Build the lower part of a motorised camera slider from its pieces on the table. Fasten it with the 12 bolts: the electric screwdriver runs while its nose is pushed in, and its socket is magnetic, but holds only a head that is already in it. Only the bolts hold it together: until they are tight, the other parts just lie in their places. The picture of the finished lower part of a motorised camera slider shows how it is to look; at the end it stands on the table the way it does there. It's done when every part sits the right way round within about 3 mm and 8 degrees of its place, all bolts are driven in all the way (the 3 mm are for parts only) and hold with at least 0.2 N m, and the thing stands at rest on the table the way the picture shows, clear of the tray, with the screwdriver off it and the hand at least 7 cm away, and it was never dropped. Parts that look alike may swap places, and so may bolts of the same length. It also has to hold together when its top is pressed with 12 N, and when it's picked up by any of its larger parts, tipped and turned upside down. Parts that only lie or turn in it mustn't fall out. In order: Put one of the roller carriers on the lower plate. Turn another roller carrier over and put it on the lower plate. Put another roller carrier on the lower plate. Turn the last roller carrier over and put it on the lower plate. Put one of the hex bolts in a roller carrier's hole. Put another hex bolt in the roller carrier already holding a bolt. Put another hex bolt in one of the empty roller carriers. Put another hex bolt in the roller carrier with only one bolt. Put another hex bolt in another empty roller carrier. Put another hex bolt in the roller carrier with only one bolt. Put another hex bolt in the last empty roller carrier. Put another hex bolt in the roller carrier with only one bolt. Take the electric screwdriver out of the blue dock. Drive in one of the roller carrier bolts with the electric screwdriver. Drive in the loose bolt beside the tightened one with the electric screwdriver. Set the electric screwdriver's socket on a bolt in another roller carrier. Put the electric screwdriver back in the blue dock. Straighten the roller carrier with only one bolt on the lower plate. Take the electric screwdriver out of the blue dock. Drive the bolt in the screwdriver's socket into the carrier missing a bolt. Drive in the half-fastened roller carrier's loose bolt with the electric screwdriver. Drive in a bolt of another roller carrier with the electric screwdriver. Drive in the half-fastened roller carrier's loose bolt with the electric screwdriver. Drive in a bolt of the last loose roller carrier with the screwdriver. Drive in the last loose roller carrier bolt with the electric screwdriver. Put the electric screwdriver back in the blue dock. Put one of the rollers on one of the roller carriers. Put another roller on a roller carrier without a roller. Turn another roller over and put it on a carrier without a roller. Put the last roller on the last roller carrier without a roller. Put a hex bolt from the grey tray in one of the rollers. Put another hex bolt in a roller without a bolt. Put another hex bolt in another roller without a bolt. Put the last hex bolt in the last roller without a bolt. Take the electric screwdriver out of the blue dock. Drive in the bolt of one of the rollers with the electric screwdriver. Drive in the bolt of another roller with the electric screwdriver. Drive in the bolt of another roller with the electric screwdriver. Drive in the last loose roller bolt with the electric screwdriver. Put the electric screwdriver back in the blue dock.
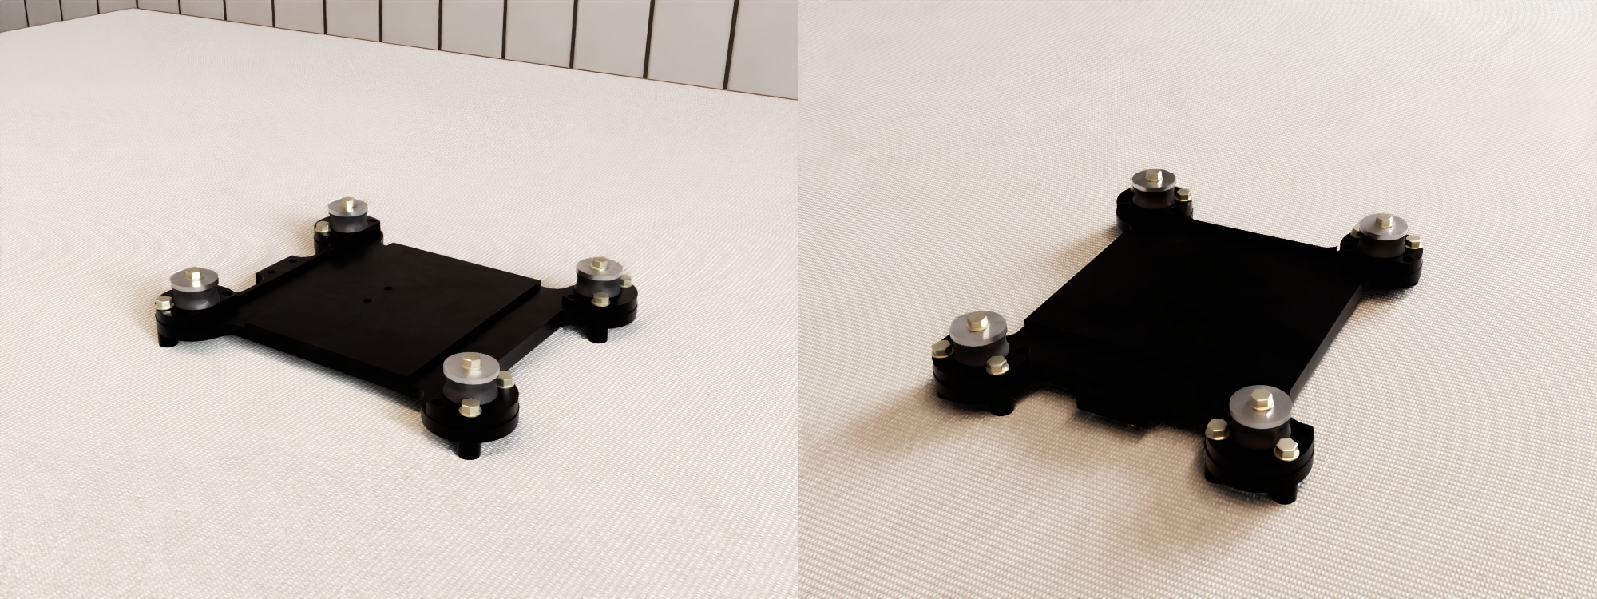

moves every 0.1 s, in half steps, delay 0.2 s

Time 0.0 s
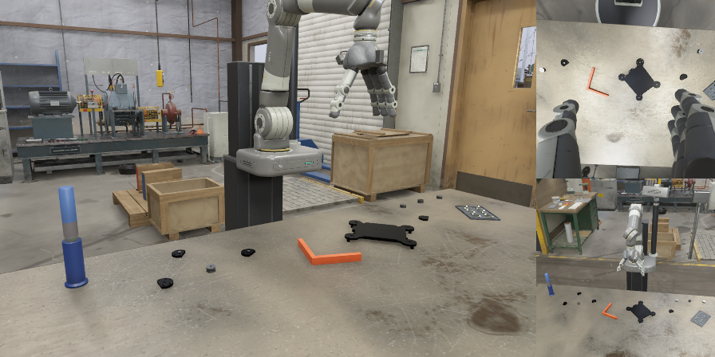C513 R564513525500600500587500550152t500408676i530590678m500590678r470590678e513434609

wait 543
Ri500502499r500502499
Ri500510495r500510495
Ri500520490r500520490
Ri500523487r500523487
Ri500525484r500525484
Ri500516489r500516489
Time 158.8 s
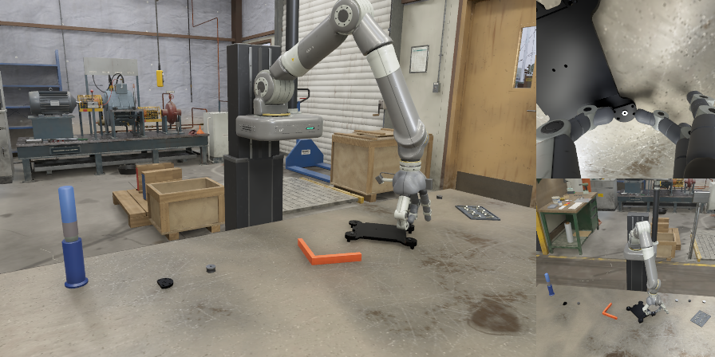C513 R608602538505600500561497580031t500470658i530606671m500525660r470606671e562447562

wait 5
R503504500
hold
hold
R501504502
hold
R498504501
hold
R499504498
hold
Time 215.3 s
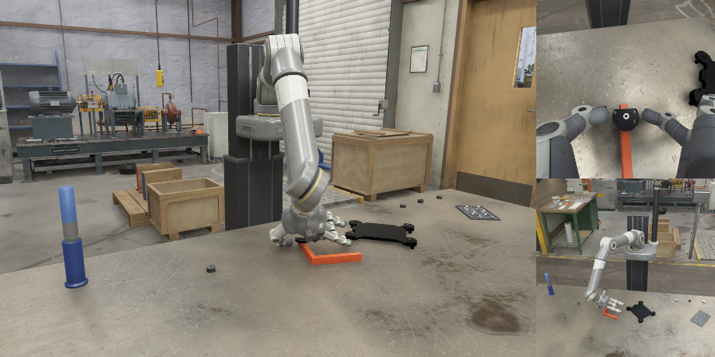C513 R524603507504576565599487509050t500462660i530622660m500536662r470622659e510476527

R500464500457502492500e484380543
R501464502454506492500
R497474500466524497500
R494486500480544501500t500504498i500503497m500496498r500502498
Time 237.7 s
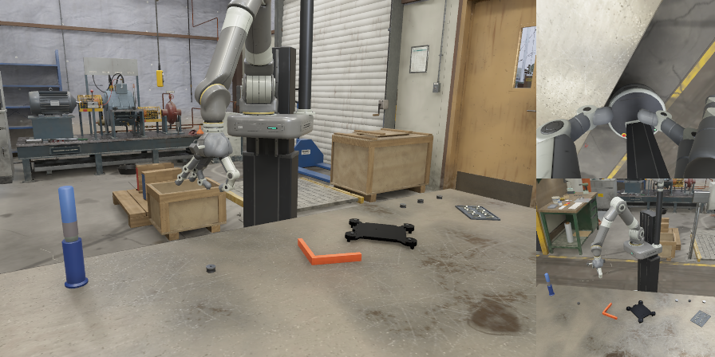C513 R453574546500600500420500560036t500469658i530625657m500529660r470625657e484421586

R506498498 B486501423
R506500495 B487501426
R509502495500498500500 B487501430
R510500494500496500500 B488501434
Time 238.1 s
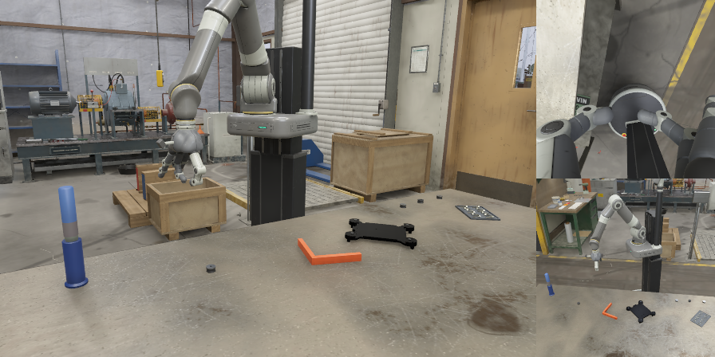C513 R433574562500600500435500576036t500469658i530625657m500529660r470625657e474421594

R512498492500496500500 B489501438
R511500488500496500500 B490501442
R511500488500496500500 B490501448
R514500488500496500500 B491501453
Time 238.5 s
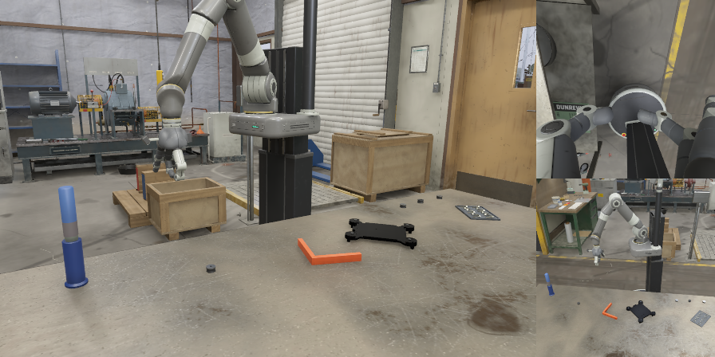C513 R419574581500600500450500587036t500469658i530625657m500529660r470625657e465421604

R515500487500496500500 B493501459
R513500484500496500500 B494501464
R511500483500494500500 B495501470
R514500483500494500500 B496501477
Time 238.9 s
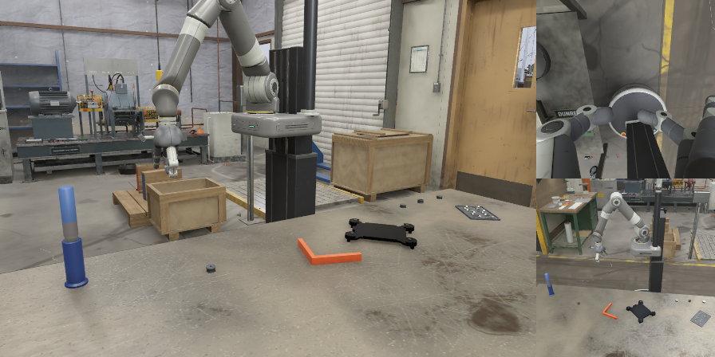C513 R412574594500600500462500592036t500469658i530625657m500529660r470625657e460421613

R516500481500494500500 B497501484
R516500479501494502500 B498501490
R516500481500494500500 B497501496
R514500483500496500500 B489501500
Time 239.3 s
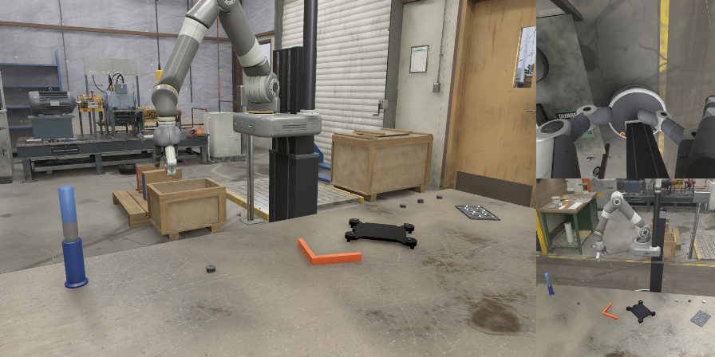C513 R412574598500600500464500593036t500469658i530625657m500529660r470625657e460421615

R511498488500496500500 B474501501
R510498494 B463500504
R512496495498498501500 B461500506
R505500493 B469500504
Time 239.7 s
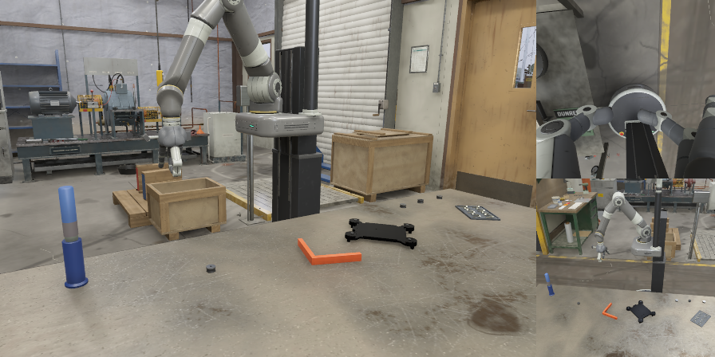C513 R418575598500600501462500592036t500469658i530625657m500529660r470625657e466421617

R497502497 B484500503
R496502501
R494502502
R494500505
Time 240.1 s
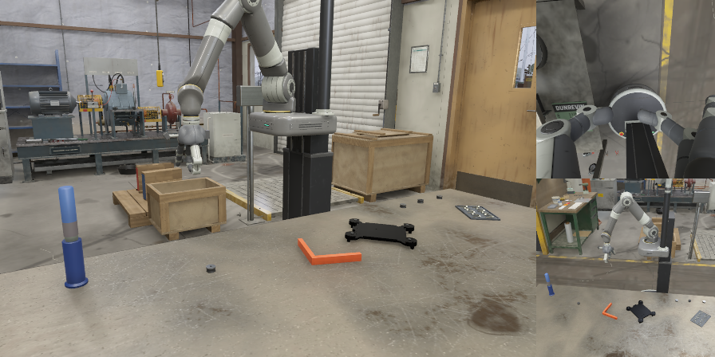C513 R432574603499600500460500592036t500469658i530625657m500529660r470625657e479420623

R497500505500502500500
R498500504
hold
R500500500
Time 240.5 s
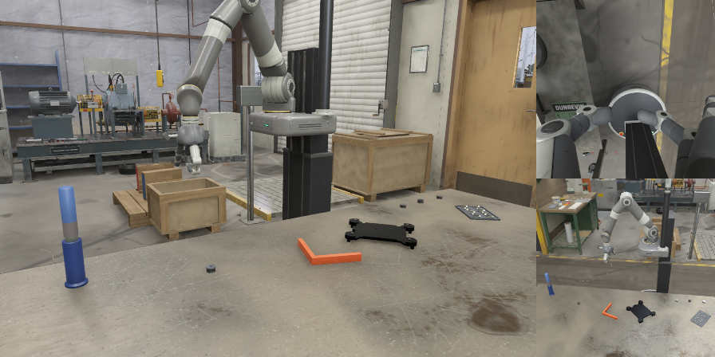C513 R431574603500600500461500592036t500469658i530625657m500529660r470625657e478421623

R502500499
hold
R500500500
B500500502
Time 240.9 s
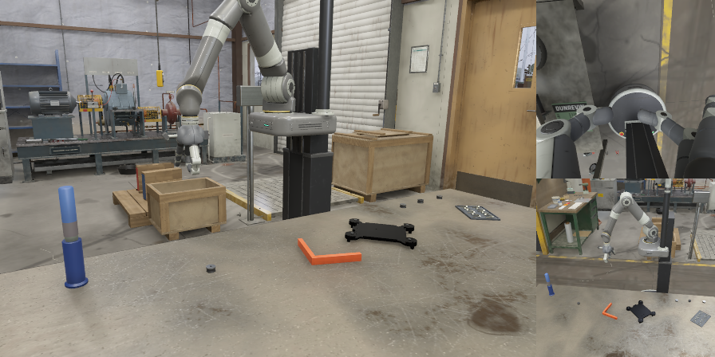C513 R431574604500600500461500592036t500469658i530625657m500529660r470625657e478421623

R503500497 B501500507
R509500489500496500500 B502500515
R514500483500494500500 B503500521
R516500481500494500500 B504500527
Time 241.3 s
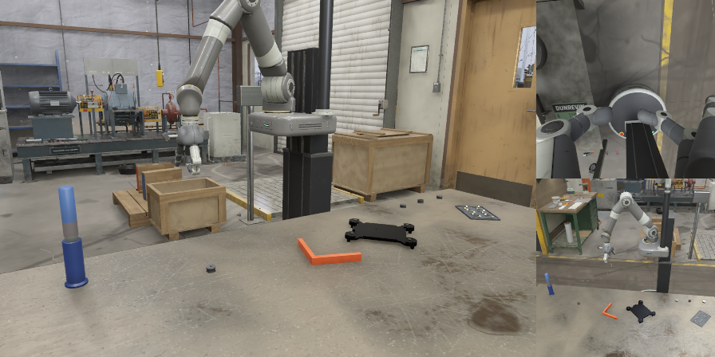C513 R431574603500600500460500592036t500469658i530625657m500529660r470625657e478421623

R516500484500496500500 B504500533
R516500484500496500500 B505500539
R517500486500494500500 B506500545
R517500486500494500500 B507500551
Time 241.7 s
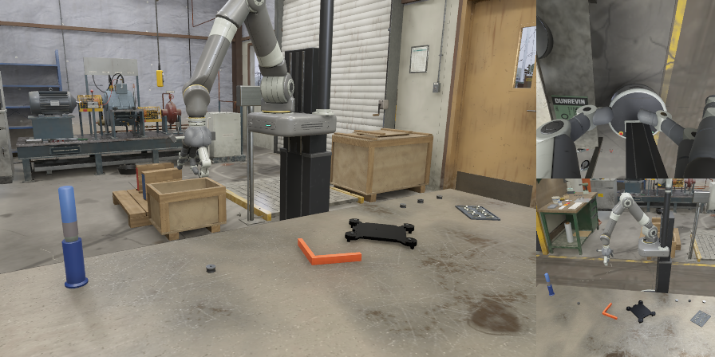C513 R442574589500600500448500585036t500469658i530625657m500529660r470625657e486421615

R517500489500494500500 B507500556
R518498490 B507501560
R516500491500496500500 B508501565
R515500493500496500500 B509501569
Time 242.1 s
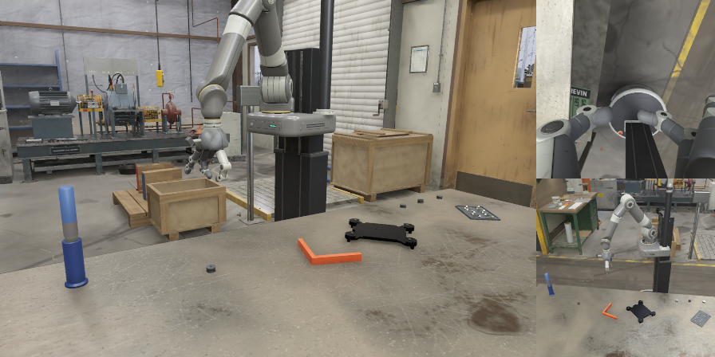C513 R457575575500600500433500574036t500469658i530625657m500529660r470625657e494421610

R513500494500496500500 B510501572
R512500495500496500500 B510501574
R510500497 B510501577
R509500498500498500500 B510501579
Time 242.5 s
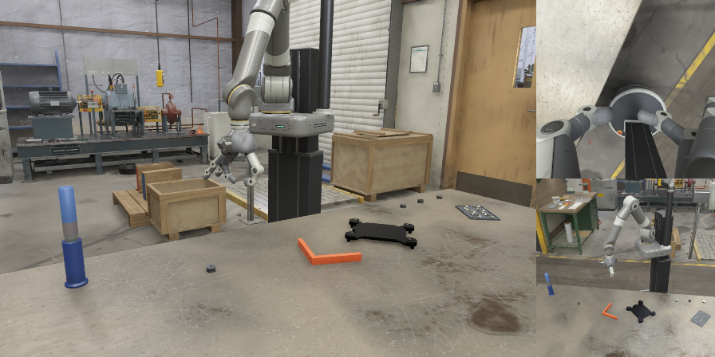C513 R484574558500600500415500553036t500469658i530625657m500529660r470625657e512421601

R510498499 B510501581
R508500501500498500500 B510501582
R506500500 B510501582
B511501582
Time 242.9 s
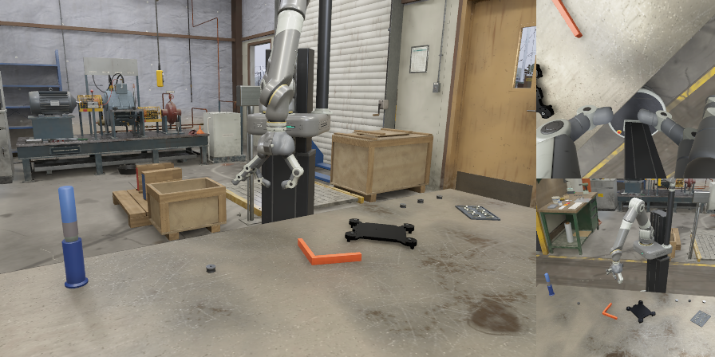C513 R514574549500600500404500529036t500469658i530625657m500529660r470625657e529421598

B511501581
B510501580
R497500500 B510501579
R496500501 B510501576
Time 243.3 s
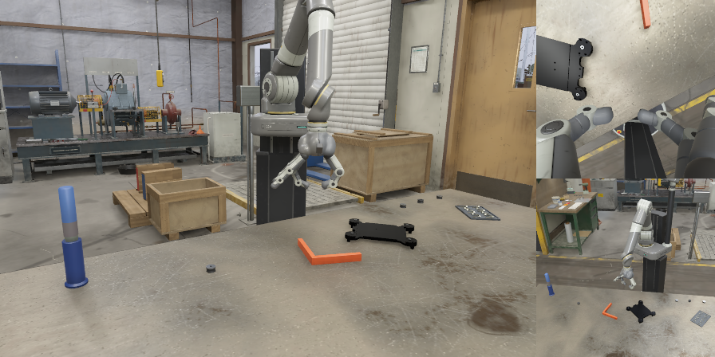C513 R540574548500600500400500506036t500469658i530625657m500529660r470625657e542421599

R493500498500502500500 B509501573
R490498495 B508501570
R490498495499504498500 B508501566
R489500493 B508501562
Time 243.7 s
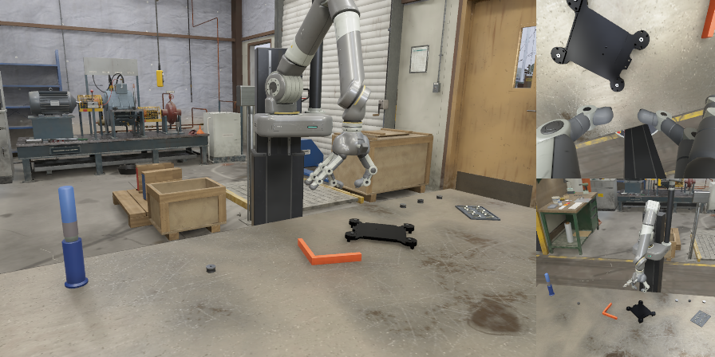C513 R569574553500600500402500481036t500469658i530625657m500529660r470625657e560421604

R486500493500504500500 B508501557
R485500492 B507501552
R487500490500504500500 B506501547
R485500489500504500500 B505501542
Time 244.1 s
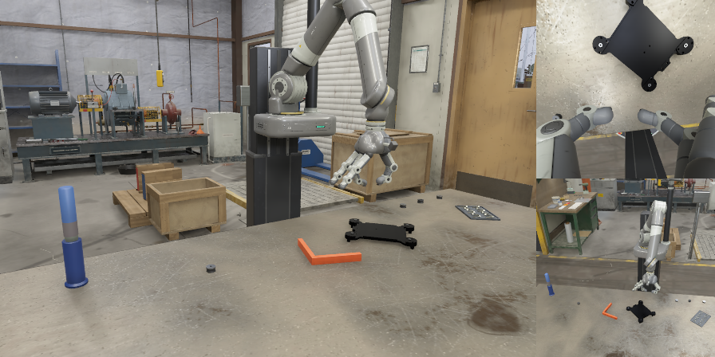C513 R587574560500600500406500465036t500469658i530625657m500529660r470625657e569420608

R484500487500504500500 B504501536
R483500486500506500500 B503501529
R483500486500506500500 B503501523
R483500486500506500500 B502501517
